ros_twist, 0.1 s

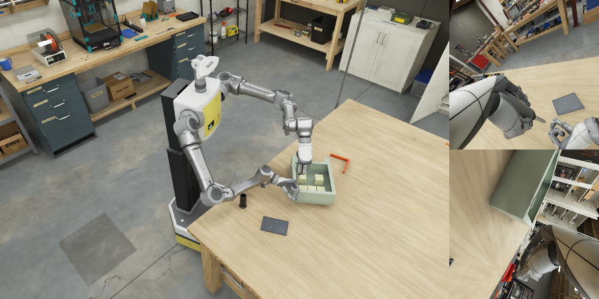R 718 -163 144, 76 -55 -34, 55 83 -12, 0, tips 19 45 122, 20 56 123, 7 48 69, -11 46 61. L 702 -159 375, 1 8 -100, -42 91 7, 22, tips 15 -31 133, 26 -69 134, 7 -69 134, -11 -46 61. Base. Camera 844 -1337 1554, -32 66 -68, 91 42 -1

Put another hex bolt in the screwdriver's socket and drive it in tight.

right_twist: {linear: {x: -0.045, y: 0.108, z: 0.074}, angular: {x: 0.32, y: -0.43, z: 0.18}}
right_gripper: {position: 0.000}
right_thumb: {thumb_x: 0.000, thumb_y: 0.000, thumb_z: 0.000}
right_index: {index_x: 0.000, index_y: 0.000, index_z: 0.000}
right_middle: {middle_x: 0.000, middle_y: 0.000, middle_z: 0.000}
right_ring: {ring_x: 0.000, ring_y: 0.000, ring_z: 0.000}
left_twist: {linear: {x: 0.002, y: -0.012, z: -0.125}, angular: {x: 0.00, y: 0.00, z: 0.00}}
left_gripper: {position: 0.007}
left_thumb: {thumb_x: 0.000, thumb_y: 0.000, thumb_z: 0.000}
left_index: {index_x: 0.000, index_y: 0.000, index_z: 0.000}
left_middle: {middle_x: 0.000, middle_y: 0.000, middle_z: 0.000}
left_ring: {ring_x: 0.000, ring_y: 0.000, ring_z: 0.000}
cmd_vel: {linear: {x: 0.000, y: 0.000}, angular: {z: 0.00}}
